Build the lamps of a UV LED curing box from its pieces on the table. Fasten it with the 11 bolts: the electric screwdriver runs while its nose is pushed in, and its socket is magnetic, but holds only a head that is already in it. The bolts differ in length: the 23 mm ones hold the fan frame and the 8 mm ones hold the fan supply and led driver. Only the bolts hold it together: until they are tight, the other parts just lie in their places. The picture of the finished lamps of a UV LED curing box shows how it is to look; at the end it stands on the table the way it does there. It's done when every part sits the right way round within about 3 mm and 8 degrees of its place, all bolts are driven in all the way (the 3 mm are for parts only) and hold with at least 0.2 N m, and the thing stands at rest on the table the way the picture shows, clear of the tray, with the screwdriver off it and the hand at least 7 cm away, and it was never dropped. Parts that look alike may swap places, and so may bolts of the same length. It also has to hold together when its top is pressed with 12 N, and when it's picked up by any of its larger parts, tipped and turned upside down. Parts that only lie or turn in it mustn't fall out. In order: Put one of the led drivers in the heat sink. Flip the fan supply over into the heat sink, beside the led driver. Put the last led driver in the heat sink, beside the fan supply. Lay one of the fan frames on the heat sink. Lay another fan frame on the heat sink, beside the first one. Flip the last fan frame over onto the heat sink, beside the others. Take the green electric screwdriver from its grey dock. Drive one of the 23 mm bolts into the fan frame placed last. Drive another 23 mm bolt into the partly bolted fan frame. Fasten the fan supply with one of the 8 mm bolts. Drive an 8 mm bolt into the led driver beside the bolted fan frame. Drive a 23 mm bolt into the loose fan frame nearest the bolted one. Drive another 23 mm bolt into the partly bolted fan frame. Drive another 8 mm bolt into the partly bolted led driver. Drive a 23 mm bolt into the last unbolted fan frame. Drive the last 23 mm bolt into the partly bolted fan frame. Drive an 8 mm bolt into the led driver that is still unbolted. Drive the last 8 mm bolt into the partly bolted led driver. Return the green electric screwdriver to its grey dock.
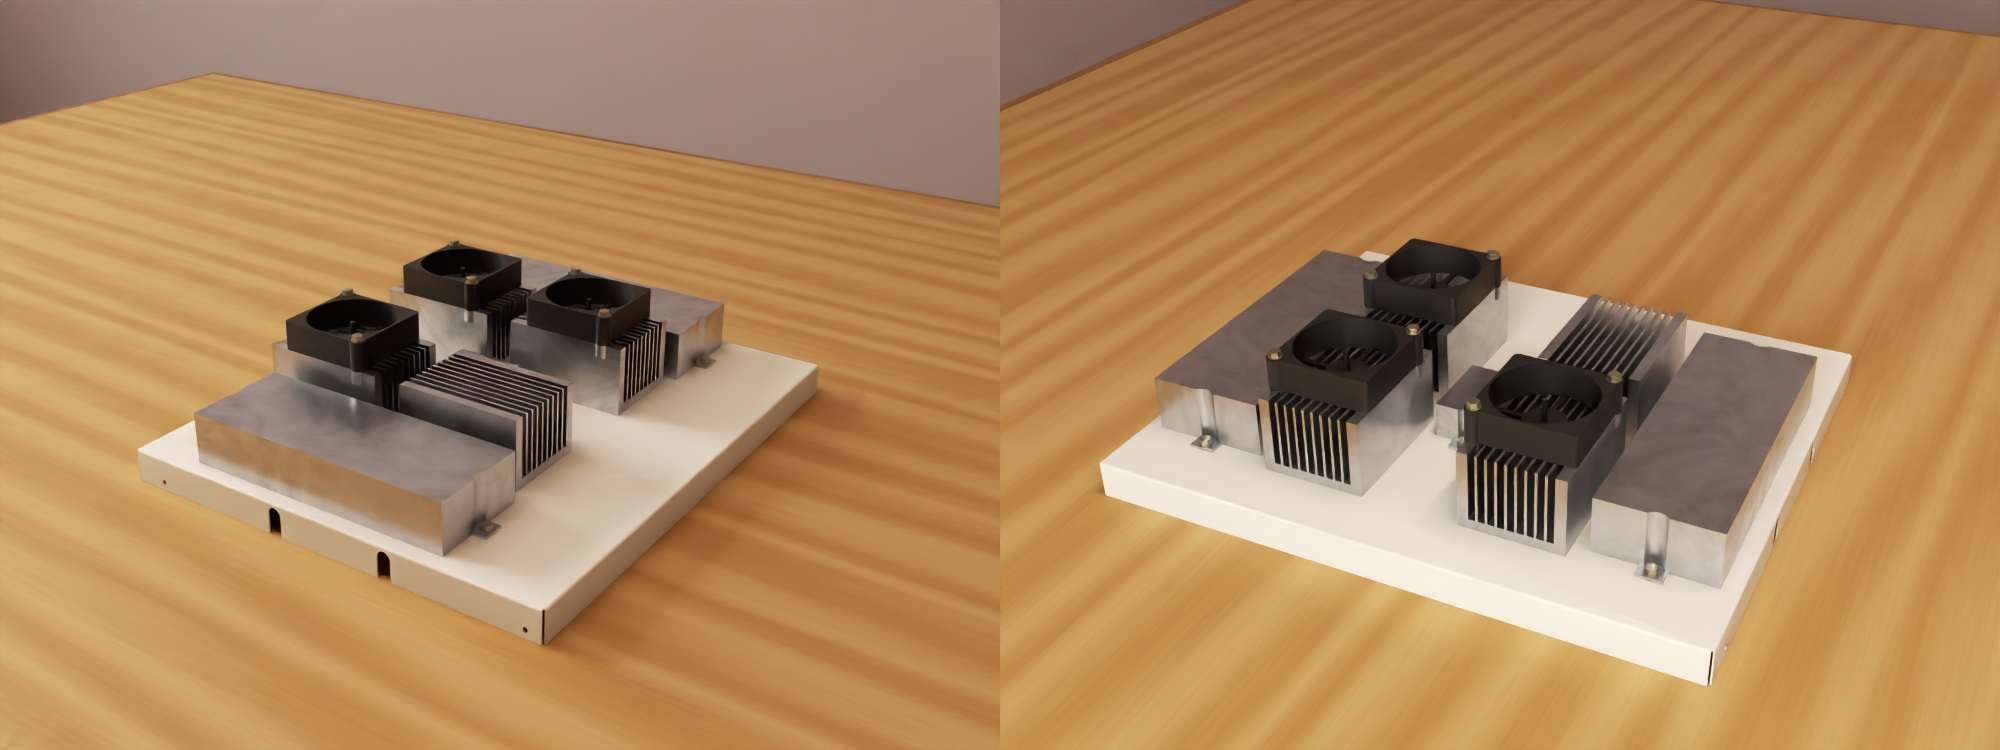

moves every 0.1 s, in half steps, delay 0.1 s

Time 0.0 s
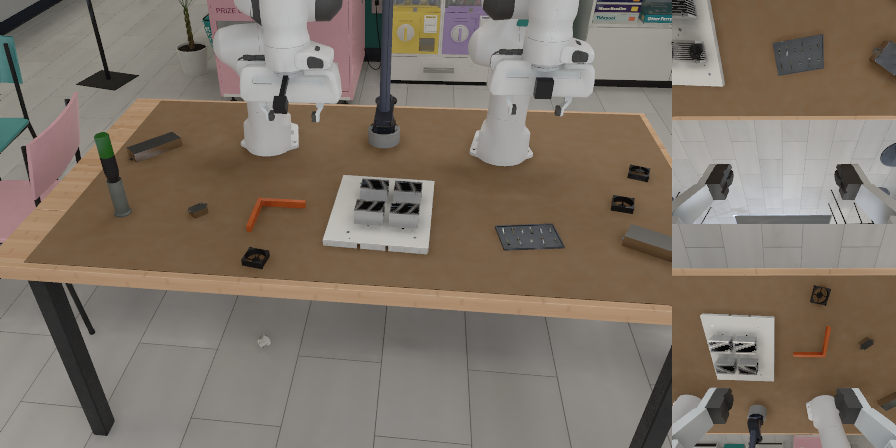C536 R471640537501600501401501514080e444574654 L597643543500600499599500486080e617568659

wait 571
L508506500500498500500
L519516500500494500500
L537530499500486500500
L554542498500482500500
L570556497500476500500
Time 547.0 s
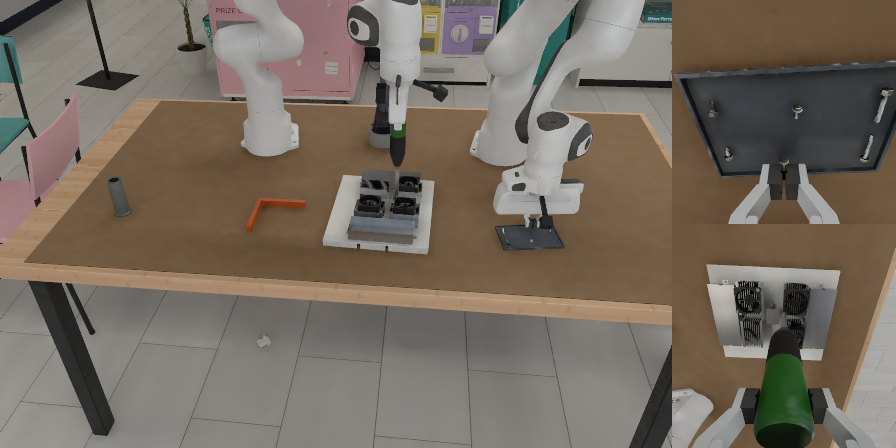C536 R530663576501600501486501401037e453573661 L614728561500600500400500504002e648587618

L498462501502484506500
R500508500 L497474499502476508500
L494488500504468511500
L491494499505466511500
R500506500 L491496499505464511500
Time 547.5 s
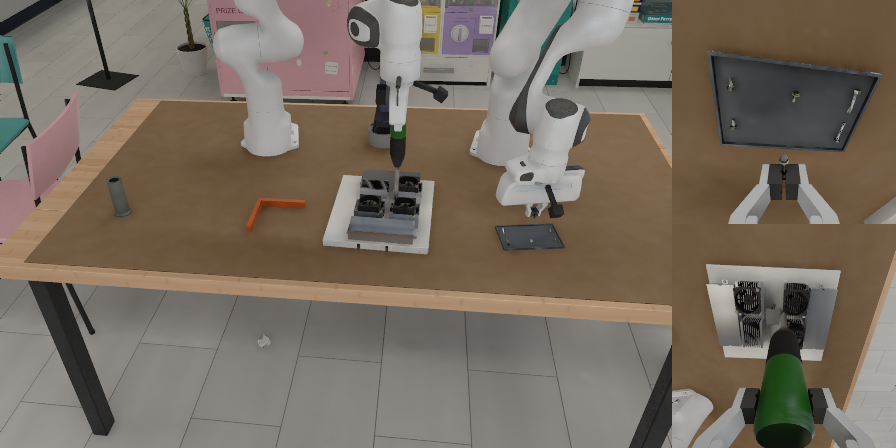C536 R530663576501600501486501401037e453573661 L612720561493600502402493482002e646582625

L491496499505464511500
L494498500505464511500
L494498500505466511500
L492498500508466512500
L492498500508466512500
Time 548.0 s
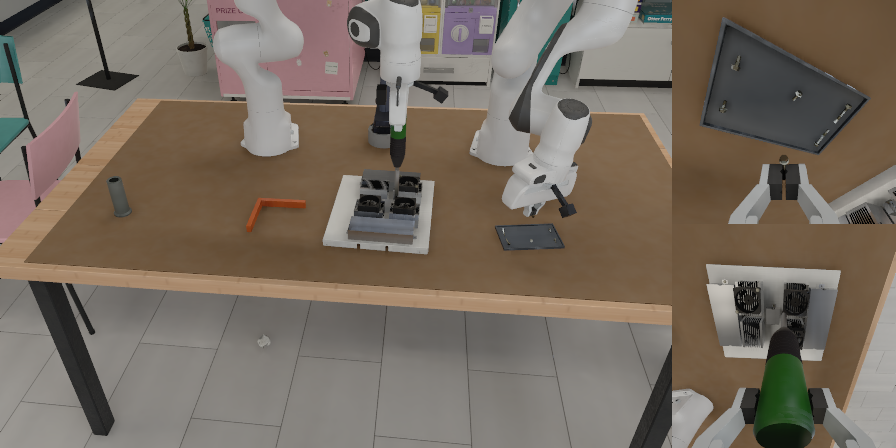C536 R530664576501600501486501401037e453574660 L610720561482598503414486451002e649583626

R500508500 L494498500510466512500
L492498500509466510500
L492498500511466509500
L492496500512466511500
L494496500514466510500
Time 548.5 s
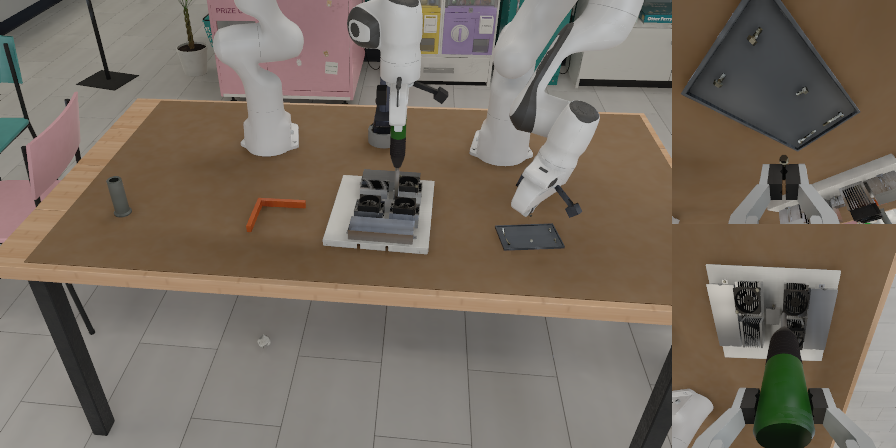C536 R530664576501600501486501401037e453574660 L608719561471596505436485425002e653585627

R500504500 L492496500514466510500
L492496500514468510500
L492496500514468510500
L492496500516468510500
L490496503518468509500
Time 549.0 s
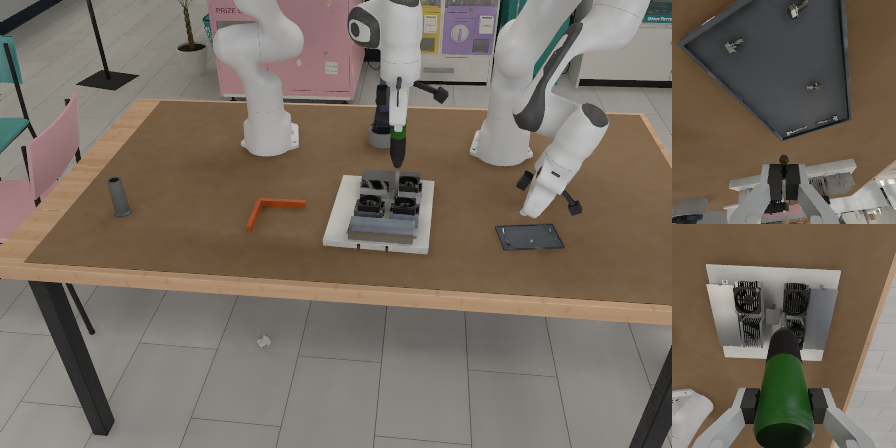C536 R530664576501600501486501401037e453574660 L606718561460592506463491407002e658587628

L492496502518468509500
L492496500518468511500
L492496500518468511500
L492496502518470509500
L492496502519470509500
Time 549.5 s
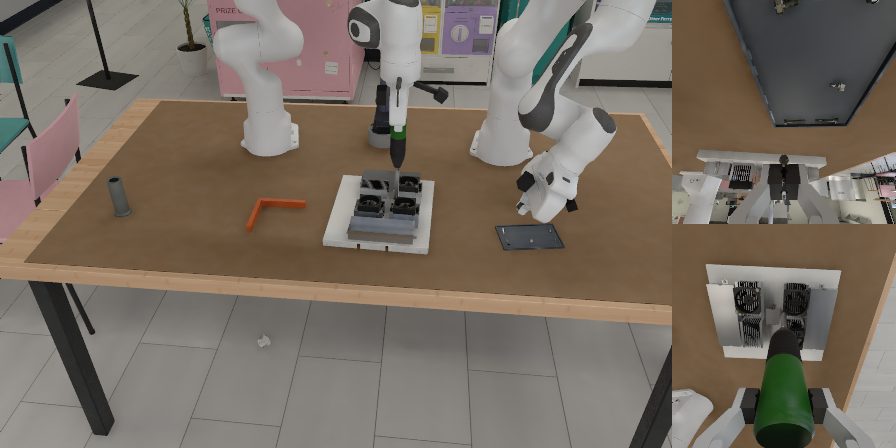C536 R530664576501600501486501401037e453574660 L604717562450586508493505400002e662589629

L492498502522470510500
L492498502522470510500
L492496502521472508500
L492496500521472508500
L492496502524472509500
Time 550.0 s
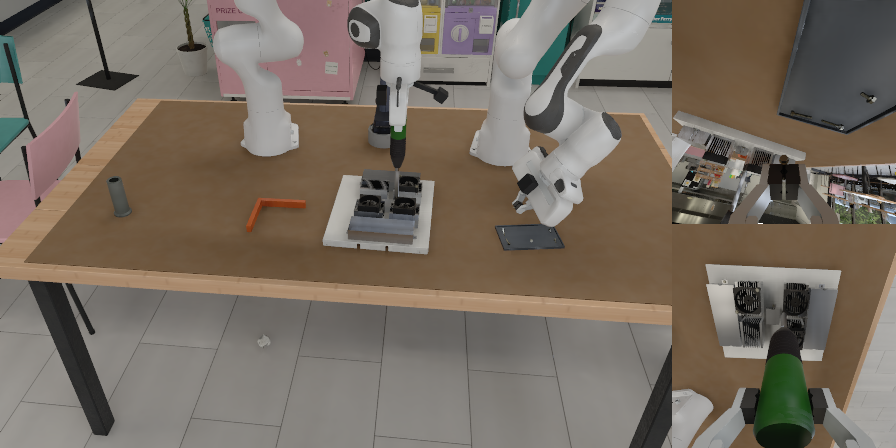C536 R530664576501600501486501401037e453574660 L602716562441580509519525405002e664591630

L492498502524472509500
L492496502524474509500
L492496502526474509500
L492496502526474509500
L492496502525474507500
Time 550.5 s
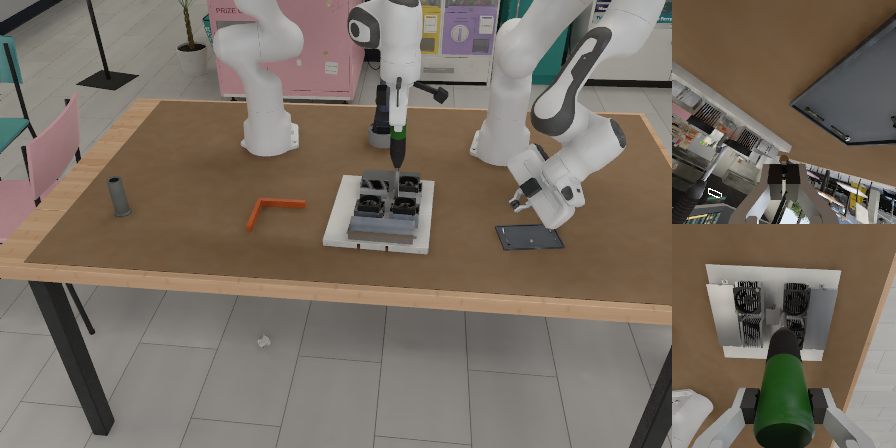C536 R530664576501600501486501401037e453574660 L600715563432573510539547421002e667593630

L492496502526476509500
L492496502528476508500
L492496502528476508500
L492496500528478508500
L492496500530478508500
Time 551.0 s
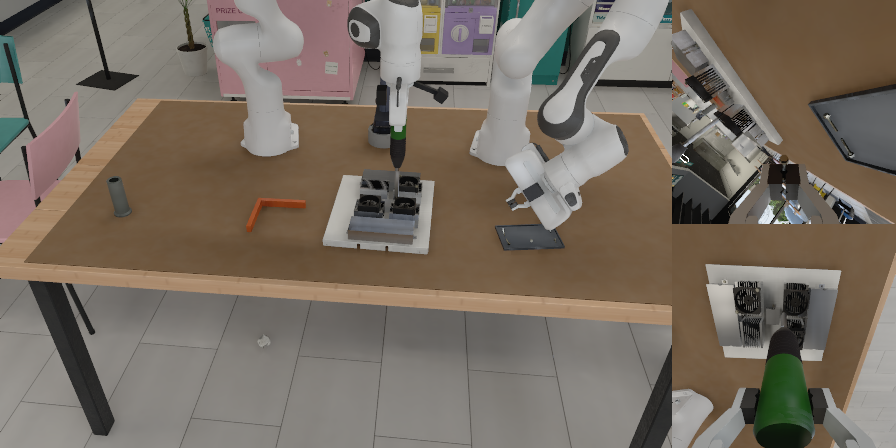C536 R530664576501600501486501401037e453574660 L598714563425565511550567446002e668594629

L492496502530478508500
L492496502530478508500
L492496500530480509500
L492496500532482509500
L494496502531482507500
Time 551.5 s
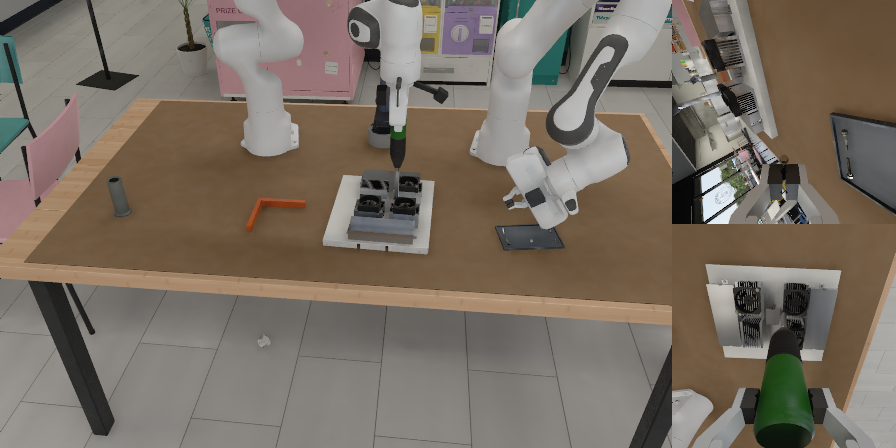C536 R530664576501600501486501401037e453574660 L596713564418555512552582478002e668595628

L494496502531482507500
L492496500531482507500
L492496500531482507500
L492494500533484506500
L494496500534484508500
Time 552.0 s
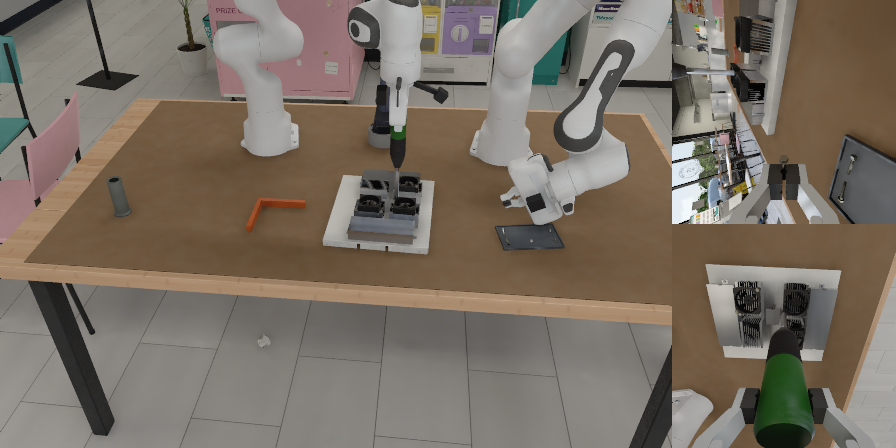C536 R530664576501600501486501401037e453574660 L594712564412546513548587512002e669596626

L494496502534486508500
L494496502534486508500
L492494500533486506500
L492496500533488506500
L492496500534490508500
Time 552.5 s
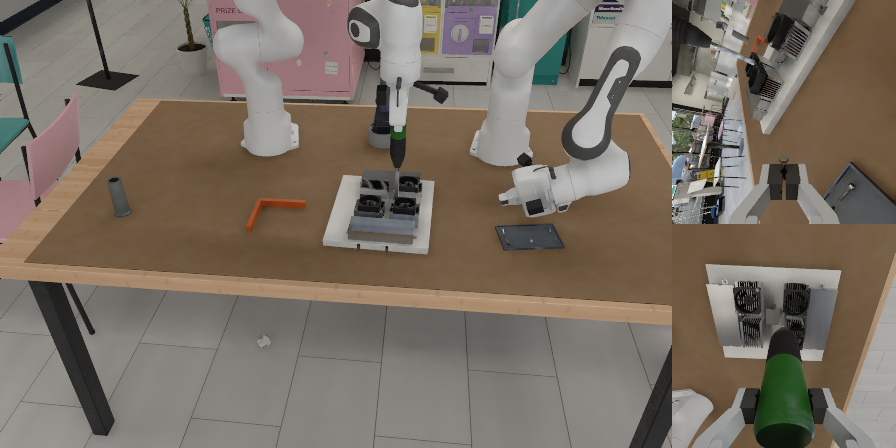C536 R530664576501600501486501401037e453574660 L592711564408536513538581545002e669598624

L494496502536488508500
L494496502536488508500
L492496502536490508500
L492496502536492508500
L492496500536494508500
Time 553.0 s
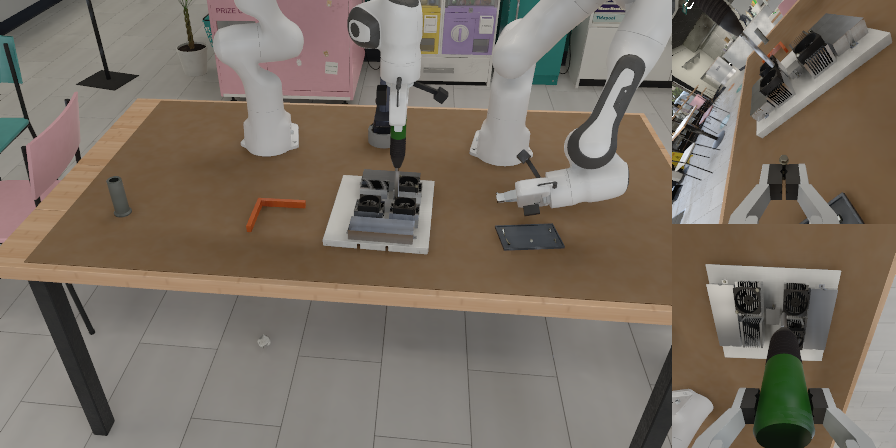C536 R530664576501600501486501401037e453574660 L590710565404525514527563573002e669600621

L492496500536494508500
L492496500536494508500
L494496502535494506500
L494496502535496506500
L494496500536496508500
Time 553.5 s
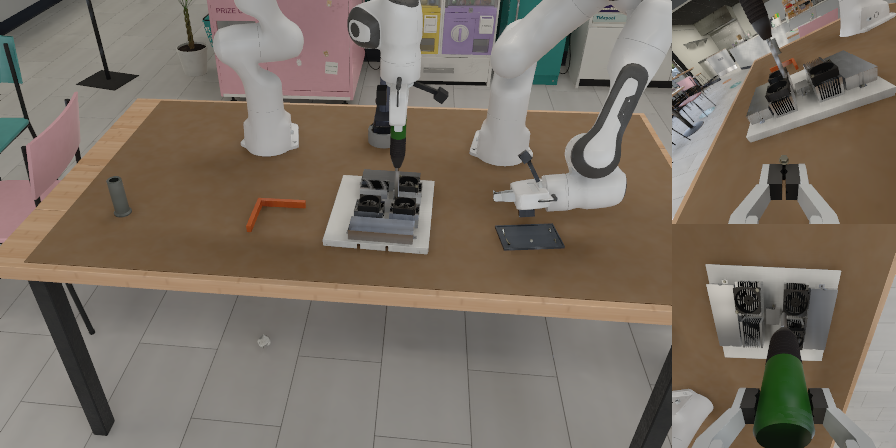C536 R530664576501600501486501401037e453574660 L588709565402514515519537591002e669603618

L494496500536496508500e508518491
L492496502536498508500
L488496502531498507500
L480498502525498507500
L474498504518498503500
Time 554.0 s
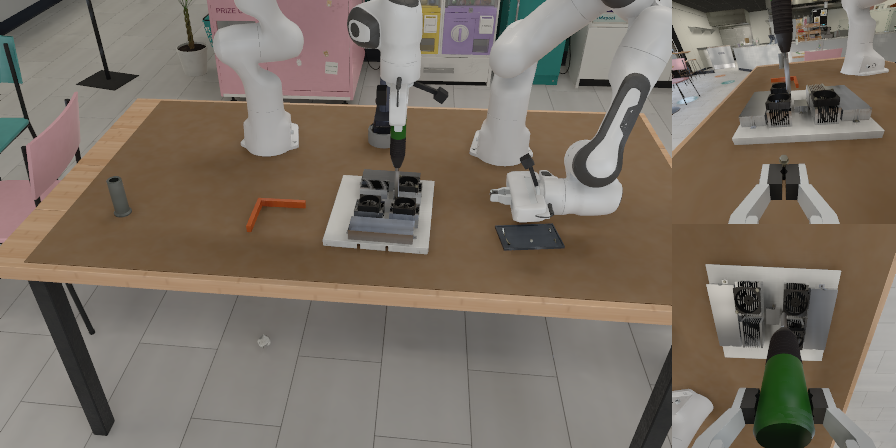C536 R530664576501600501486501401037e453574660 L586708565401503515515507599002e670606616

L472498504511500501500
L476498503
L484500503
hold
hold
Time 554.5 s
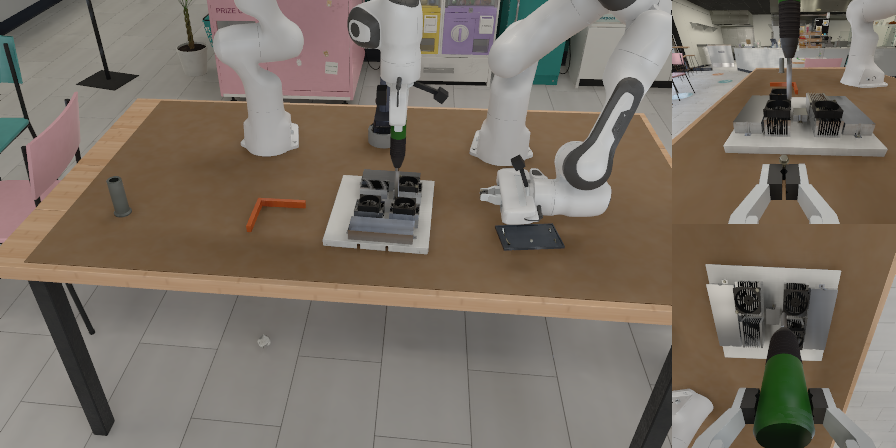C536 R530664576501600501486501401037e453574660 L580708566401501515515501599002e669607613

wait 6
R500502500
R500500500
R500494500
R500490500
R508484500498504501500
R518478497498510501500
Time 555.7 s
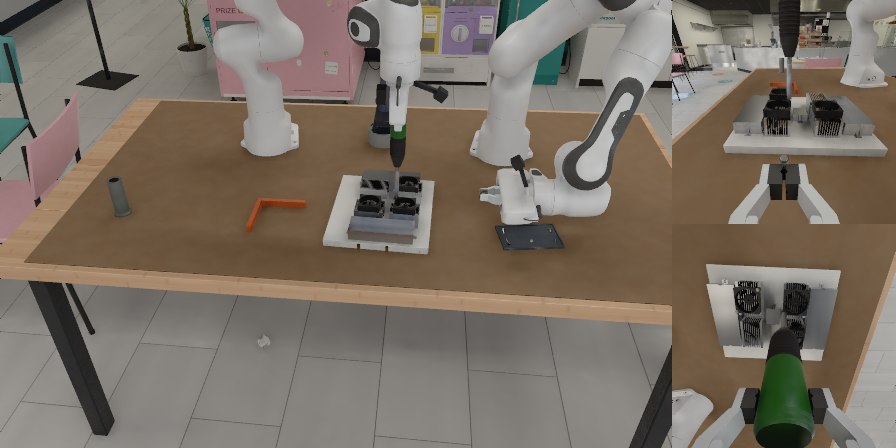C536 R530663576501600501486501401037e453573661 L580708566401501515515501599002e669607613

R532480494500518500500
R543484489500526500500
R553484488500532500500
R558482486500534500500
R559482488500536500500
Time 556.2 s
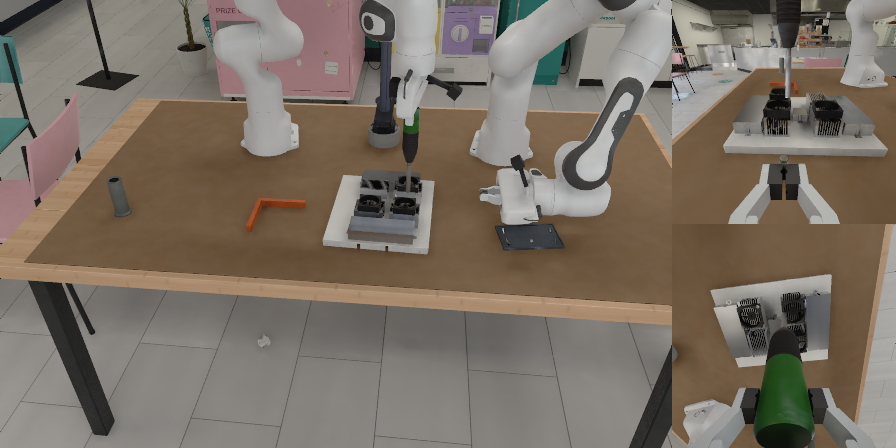C536 R539659574500600501467501406037e456576656 L580708566401501515515501599002e669607613

R561482487499536498500
R560484490499536498500
R560484490500536500500
R559484488500536500500
R560484485499536498500
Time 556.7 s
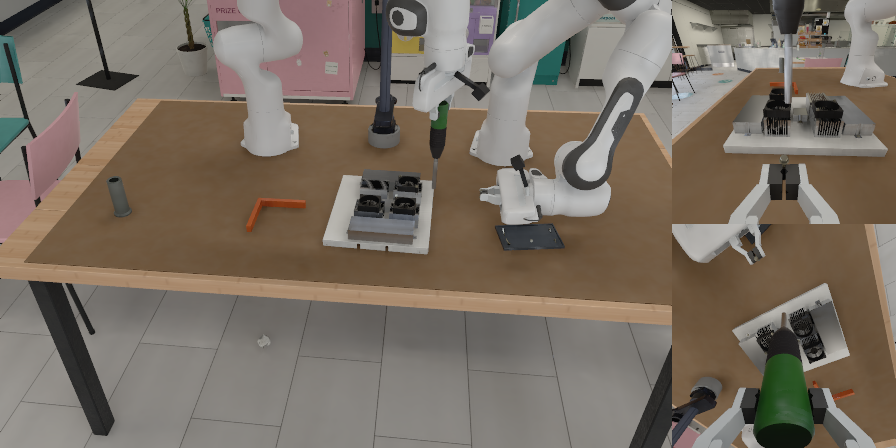C536 R554655571500600501437501422037e463582647 L580708566401501515515501599002e669607613

R560484485499536498500
R563482487500536500500
R562482489500536500500
R560484490499536498500
R553486490497532499500
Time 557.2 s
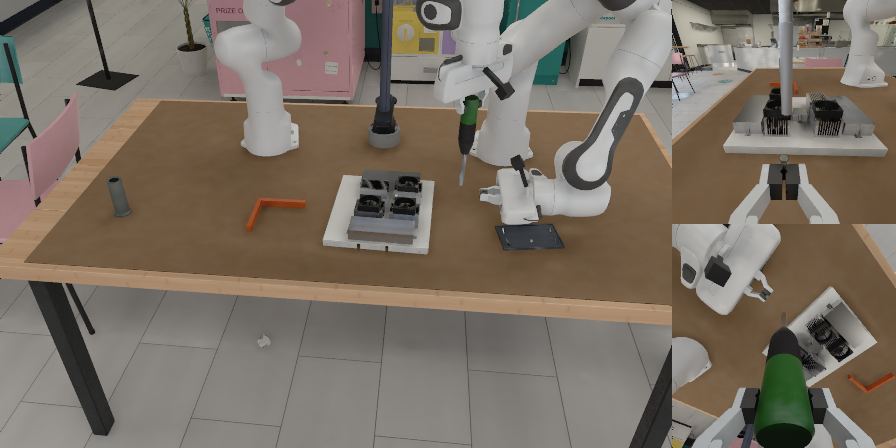C536 R570651567500600501415501448037e474592639 L580708566401501515515501599002e669607613

R546488492500528500500
R534490494500520500500
R519492494500512500500
hold
R502498499
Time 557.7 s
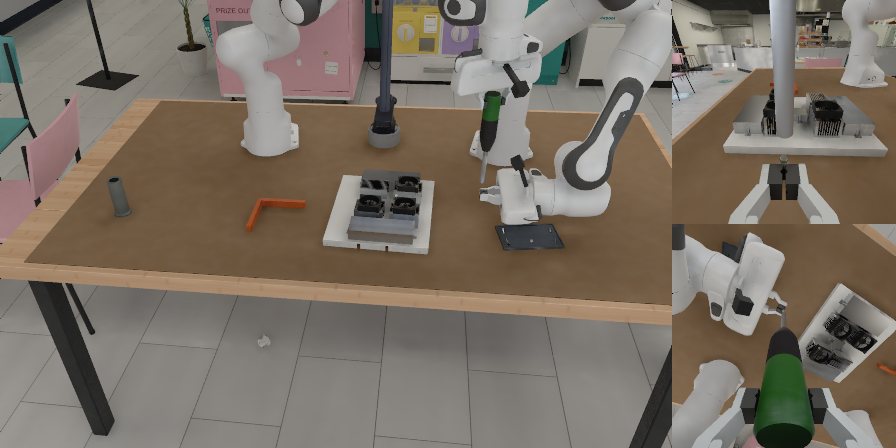C536 R580649565500600501405500469037e484602636 L580708566401501515515501599002e669607613

hold
hold
hold
R500496500
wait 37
R500500500
R500502500
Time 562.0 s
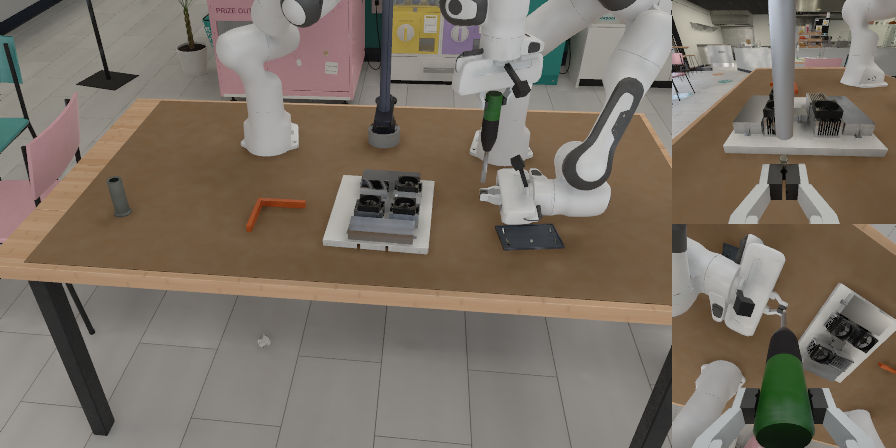C536 R581648565500600501405500469037e484602636 L580708566401501515515501599002e669607613

R500506500
R499510498
R497512499
R498514501
R500510500
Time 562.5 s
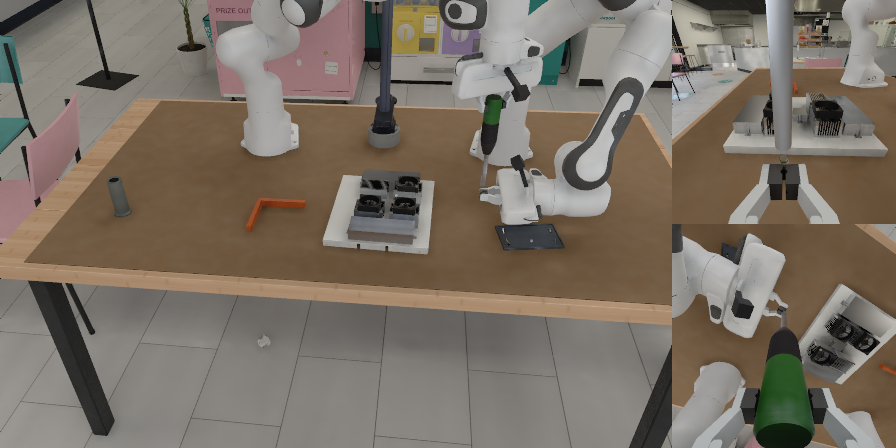C536 R581651565500600501405500469037e484602636 L580708566401501515515501599002e669607613

R500506500
R500502500
hold
hold
hold
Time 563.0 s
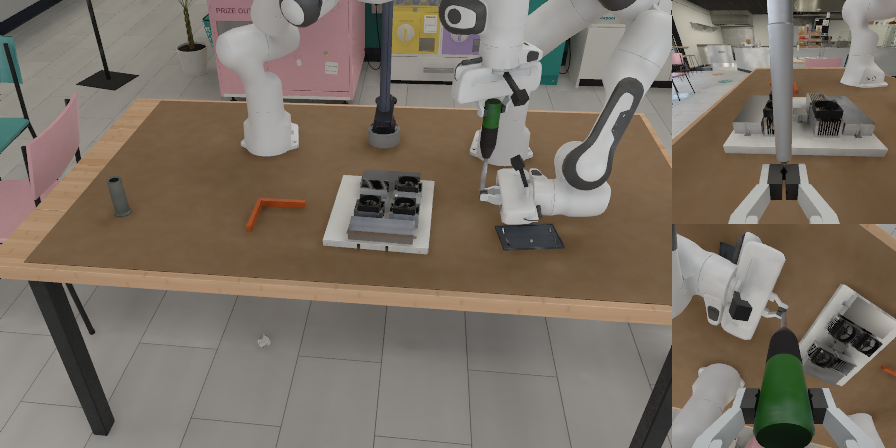C536 R581653565500600501405500469037e483602636 L580708566401501515515501599002e669607613

hold
hold
hold
R498498501
hold
R498496501
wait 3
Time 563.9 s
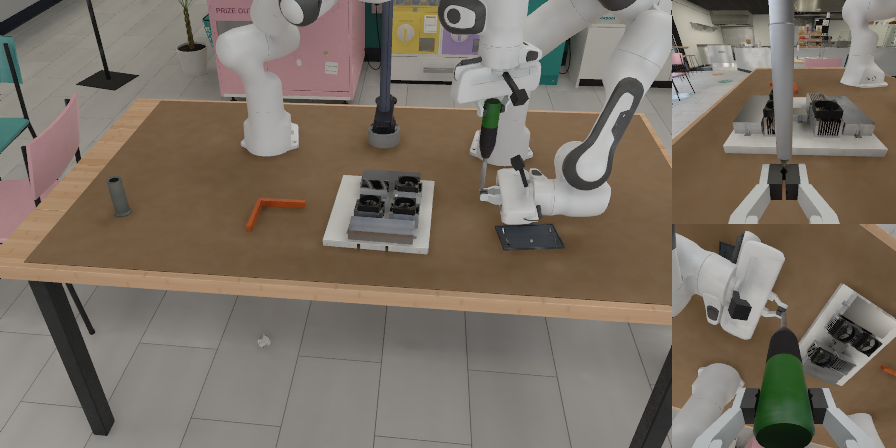C536 R580653565500600501405500469037e483602636 L580708566401501515515501599002e669607613

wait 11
R502498499
hold
hold
hold
R500496500
hold
hold
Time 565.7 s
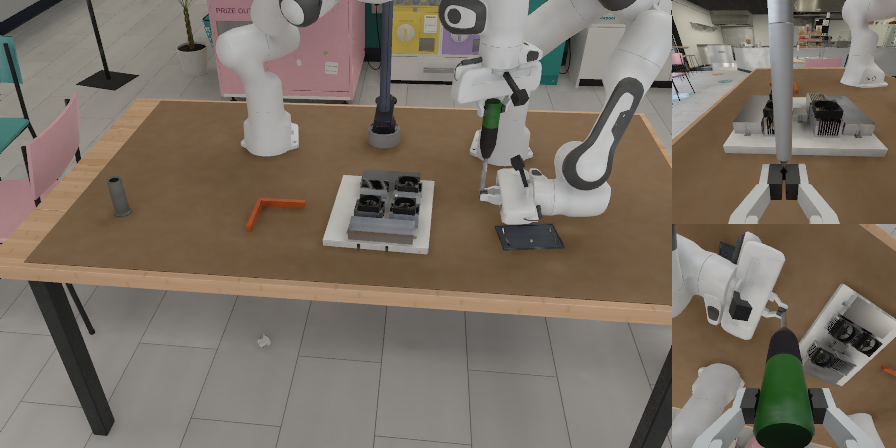C536 R581653565500600501405500469037e483602636 L580708566401501515515501599002e669607613

hold
R500500500
R500502500
R500502500
R500502500
R499502498
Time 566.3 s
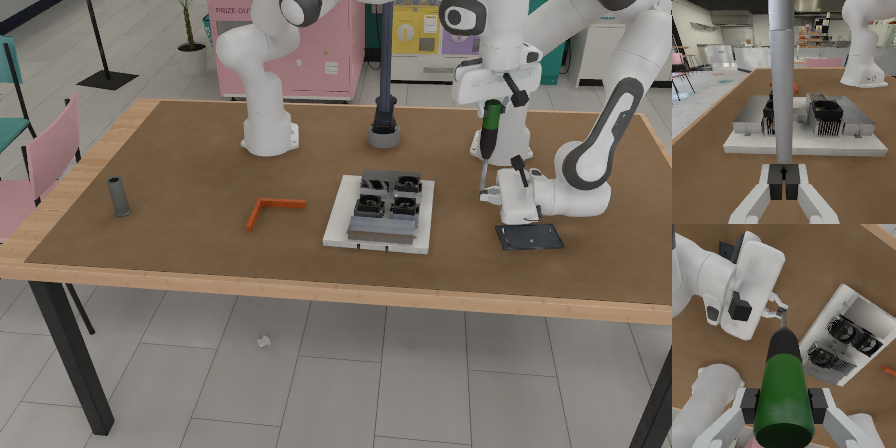C536 R581654565500600501405500469037e483602636 L580708566401501515515501599002e669607613

R500504500
R500504500
R500504500
hold
R500504500
R500504500
hold
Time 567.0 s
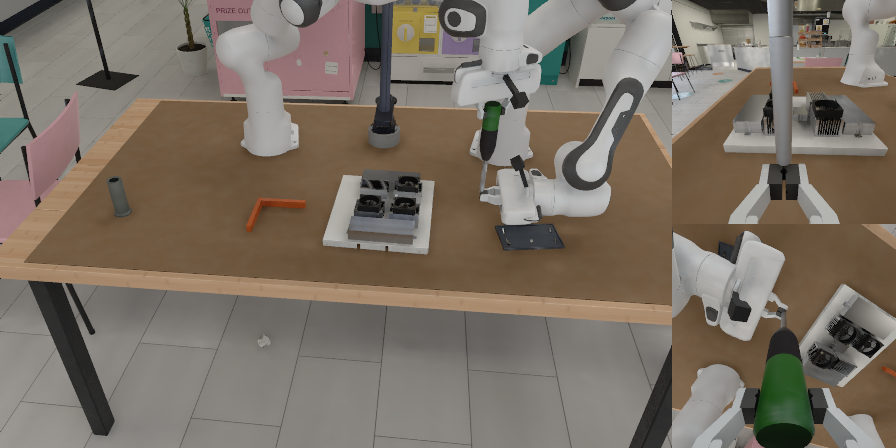C536 R581655565500600501405500469037e483602636 L580708566401501515515501599002e669607613

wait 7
R500504500
R500506500
R498506501499496498500
R498508501499488498500
R500506500500480500500
R500506500500472500500
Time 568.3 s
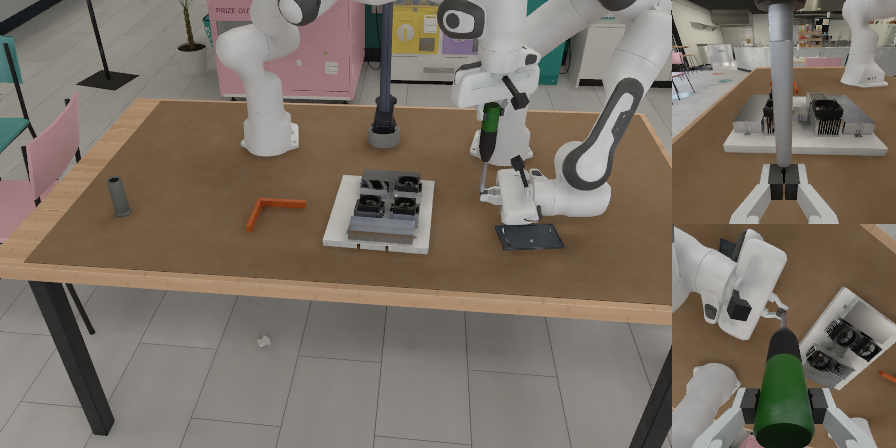C536 R580655565501600501407501463037e483601636 L580708566401501515515501599001e669607613

R501506502500466500500
R500506500500464500500
R500504500500462500500
R500504500500462500500
R501504502500462500500
